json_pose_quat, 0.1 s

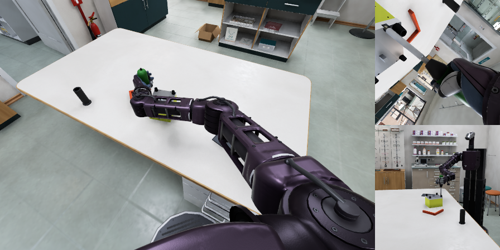R 695 -43 987, 70 -70 -13, 70 71 -9, 0, tips 12 37 100, 18 38 104, 5 28 99, -10 38 102, -24 41 91. Base. Head -18 54. Camera 122 -24 1408, 56 -18 -81, -31 -95 0
{"arm": {"position": [0.695, -0.043, 0.987], "rotation": [0.596, 0.259, 0.707, -0.278], "gripper": 0.000, "thumb": [0.012, 0.037, 0.100], "index": [0.018, 0.038, 0.104], "middle": [0.005, 0.028, 0.099], "ring": [-0.010, 0.038, 0.102], "little": [-0.024, 0.041, 0.091]}, "base": [0.000, 0.000, 0.000], "head": [-0.316, 0.941]}

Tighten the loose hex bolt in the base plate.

{"arm": {"position": [0.695, -0.043, 0.985], "rotation": [0.595, 0.259, 0.709, -0.277], "thumb": [0.018, 0.061, 0.087], "index": [0.014, 0.009, 0.081], "middle": [0.005, 0.026, 0.097], "ring": [-0.010, 0.039, 0.102], "little": [-0.025, 0.038, 0.090]}}
